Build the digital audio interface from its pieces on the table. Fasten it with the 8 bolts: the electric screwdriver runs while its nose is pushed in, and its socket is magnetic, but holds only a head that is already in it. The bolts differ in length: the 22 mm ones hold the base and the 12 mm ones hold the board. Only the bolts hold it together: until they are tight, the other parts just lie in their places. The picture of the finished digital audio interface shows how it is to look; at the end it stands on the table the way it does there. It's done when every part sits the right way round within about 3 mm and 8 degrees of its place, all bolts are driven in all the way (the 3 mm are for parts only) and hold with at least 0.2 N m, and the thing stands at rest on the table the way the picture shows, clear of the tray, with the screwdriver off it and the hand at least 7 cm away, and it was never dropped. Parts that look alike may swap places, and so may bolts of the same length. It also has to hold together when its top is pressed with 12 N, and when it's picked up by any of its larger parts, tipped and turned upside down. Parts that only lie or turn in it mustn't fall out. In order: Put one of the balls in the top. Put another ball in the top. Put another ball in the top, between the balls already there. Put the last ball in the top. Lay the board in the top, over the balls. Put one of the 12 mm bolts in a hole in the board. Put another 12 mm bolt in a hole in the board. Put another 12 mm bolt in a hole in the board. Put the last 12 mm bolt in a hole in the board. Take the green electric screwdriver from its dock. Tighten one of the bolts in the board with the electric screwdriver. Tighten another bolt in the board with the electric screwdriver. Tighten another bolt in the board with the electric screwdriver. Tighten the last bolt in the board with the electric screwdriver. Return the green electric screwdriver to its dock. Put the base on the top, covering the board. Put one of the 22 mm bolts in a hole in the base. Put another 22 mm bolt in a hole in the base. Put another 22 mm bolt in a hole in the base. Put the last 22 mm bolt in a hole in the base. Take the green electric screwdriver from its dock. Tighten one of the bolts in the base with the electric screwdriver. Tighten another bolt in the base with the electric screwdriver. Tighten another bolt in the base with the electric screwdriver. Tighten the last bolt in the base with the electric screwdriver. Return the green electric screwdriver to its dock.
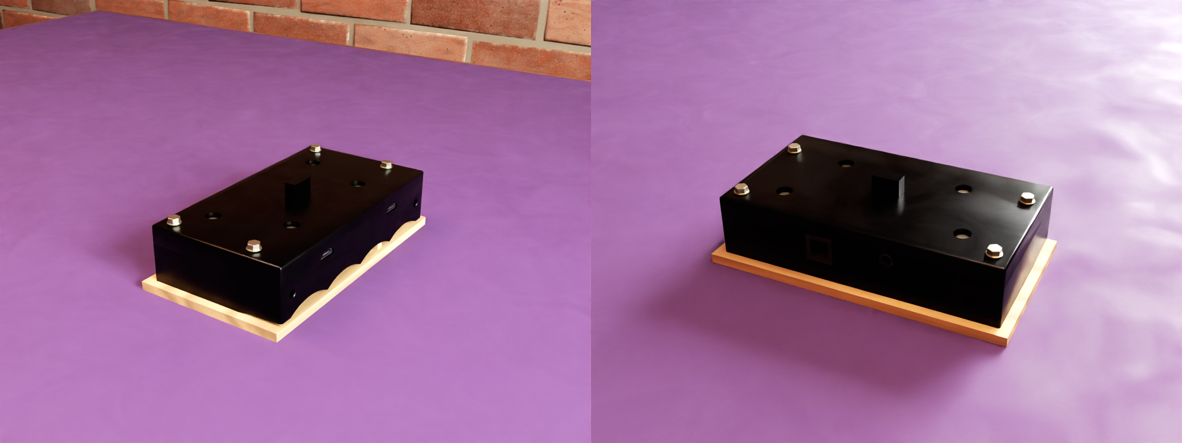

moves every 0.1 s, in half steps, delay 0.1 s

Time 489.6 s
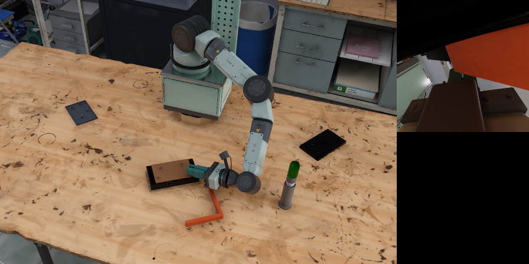C541 R497775515412519543455491411008e558715555

hold
hold
hold
hold
hold
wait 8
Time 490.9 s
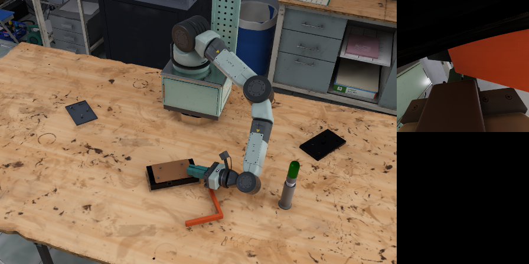C541 R497775515412519543455491411008e558715555

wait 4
R500500500500500500514
R500500500500500500506
hold
hold
hold
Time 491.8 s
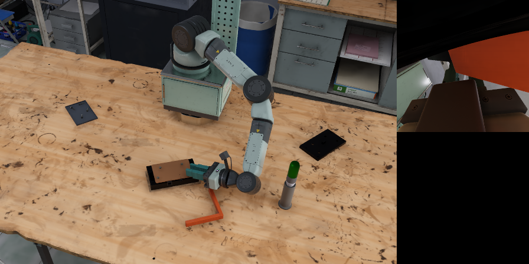C541 R497775515412519543455491411015e558715555

hold
hold
hold
hold
hold
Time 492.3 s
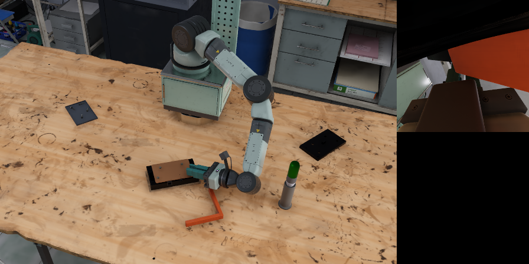C541 R497775515412519543455491411014e558715555

hold
hold
hold
hold
hold
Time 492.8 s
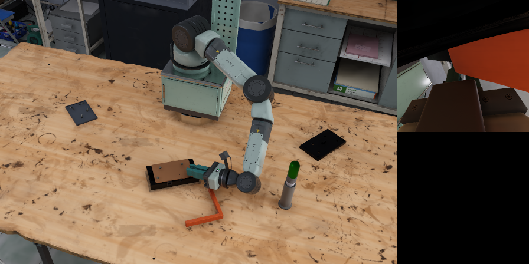C541 R497775515412519543455491411014e558715555

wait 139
R501498498
R506488497
R513474493498498499505
R525456484496496491500e522460510
R539444471493492483515
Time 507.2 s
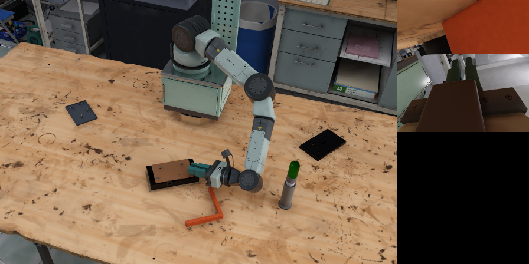C541 R499771514411520542456491411014e559713555

R556440460491488475500
R565442456489484469510
R571444452487482466500
R578442453489482462511
R577446455490482460500e505414516
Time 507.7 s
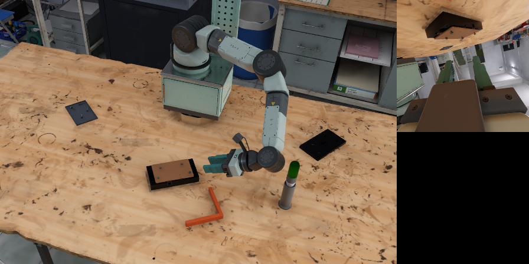C541 R515756503416546527465492406045e565692558

R578446456490482460509
R584448459491482459500
R593448464492482457500
R595454472494482456500
R602456476494480453500e483436514
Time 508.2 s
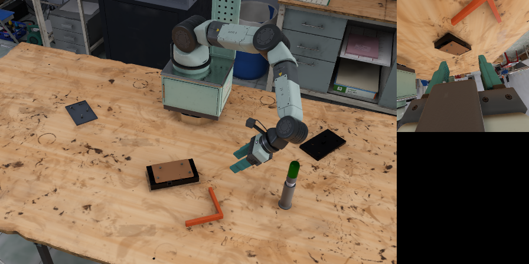C541 R538742493436576510479496402059e564670562

R603462479496480452500
R604466481498482453506
R609468484499482452500
R613472493499482452500
R610478498501482453497e483476498
